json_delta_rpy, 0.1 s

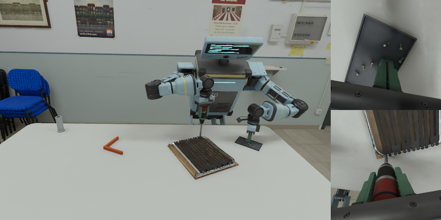R 333 -148 180, 0 0 -100, 39 -92 0, 37. L 357 160 16, 0 0 -100, -88 48 0, 2. Base. Camera 1411 -408 654, -92 2 -38, 1 100 2

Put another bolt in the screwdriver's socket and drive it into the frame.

{"right": {"position": {"x": 0.0, "y": 0.0, "z": -3.0}, "grip": 0.24}, "left": {"grip": 0.03}}
